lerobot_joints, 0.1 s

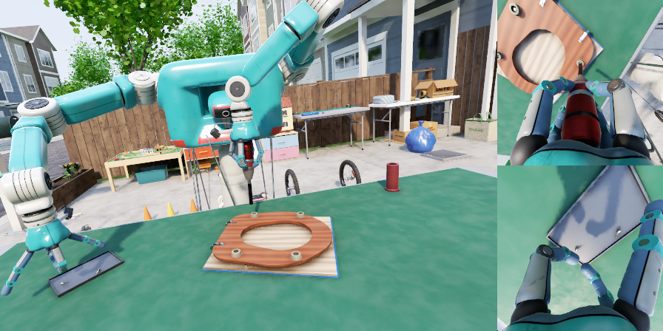R joints 54 65 -78 77 -92 62 160, 468 -443 42, -2 2 -100, 74 68 0, 9, tips 0 -11 111, 96 0 108, 0 11 111, -96 0 109. L joints 112 27 -109 117 -81 51 -12, 312 41 193, 0 -1 -100, -43 -90 1, 24, tips 0 19 121, 18 0 122, 0 -18 122, -19 0 122. Torso joints 492. Base. Camera 1055 -23 382, -96 8 -25, 12 99 -12
{"right_j1.pos": 54.1, "right_j2.pos": 65.2, "right_j3.pos": -78.1, "right_j4.pos": 77.4, "right_j5.pos": -92.4, "right_j6.pos": 62.1, "right_j7.pos": 160.5, "right_grip.pos": 7, "right_thumb_x.pos": 0.0, "right_thumb_y.pos": -11.0, "right_thumb_z.pos": 111.3, "right_index_x.pos": 96.2, "right_index_y.pos": 0.0, "right_index_z.pos": 108.5, "right_middle_x.pos": 0.0, "right_middle_y.pos": 11.0, "right_middle_z.pos": 111.4, "right_ring_x.pos": -95.9, "right_ring_y.pos": 0.0, "right_ring_z.pos": 108.6, "left_j1.pos": 112.4, "left_j2.pos": 27.1, "left_j3.pos": -109.3, "left_j4.pos": 117.1, "left_j5.pos": -80.7, "left_j6.pos": 50.5, "left_j7.pos": -12.3, "left_grip.pos": 19, "left_thumb_x.pos": 0.0, "left_thumb_y.pos": 19.3, "left_thumb_z.pos": 121.0, "left_index_x.pos": 18.1, "left_index_y.pos": 0.0, "left_index_z.pos": 121.6, "left_middle_x.pos": 0.0, "left_middle_y.pos": -18.1, "left_middle_z.pos": 122.0, "left_ring_x.pos": -19.5, "left_ring_y.pos": 0.0, "left_ring_z.pos": 121.8, "t1.pos": 492.5, "forward.pos": 0.0, "left.pos": 0.0, "turn_left.pos": 0.0}

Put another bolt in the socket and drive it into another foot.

{"right_j1.pos": 53.5, "right_j2.pos": 64.3, "right_j3.pos": -78.3, "right_j4.pos": 76.3, "right_j5.pos": -92.6, "right_j6.pos": 61.4, "right_j7.pos": 160.6, "right_grip.pos": 7, "right_thumb_x.pos": 0.0, "right_thumb_y.pos": -11.0, "right_thumb_z.pos": 111.3, "right_index_x.pos": 96.2, "right_index_y.pos": 0.0, "right_index_z.pos": 108.4, "right_middle_x.pos": 0.0, "right_middle_y.pos": 10.9, "right_middle_z.pos": 111.4, "right_ring_x.pos": -96.2, "right_ring_y.pos": 0.0, "right_ring_z.pos": 108.3, "left_j1.pos": 112.5, "left_j2.pos": 27.2, "left_j3.pos": -109.2, "left_j4.pos": 117.1, "left_j5.pos": -80.5, "left_j6.pos": 50.6, "left_j7.pos": -12.3, "left_grip.pos": 7, "left_thumb_x.pos": 0.0, "left_thumb_y.pos": -6.3, "left_thumb_z.pos": 103.6, "left_index_x.pos": -17.9, "left_index_y.pos": -2.0, "left_index_z.pos": 93.6, "left_middle_x.pos": 0.0, "left_middle_y.pos": 18.6, "left_middle_z.pos": 91.5, "left_ring_x.pos": 16.6, "left_ring_y.pos": -2.0, "left_ring_z.pos": 92.8, "t1.pos": 492.5, "forward.pos": -0.1, "left.pos": 0.0, "turn_left.pos": 0.0}
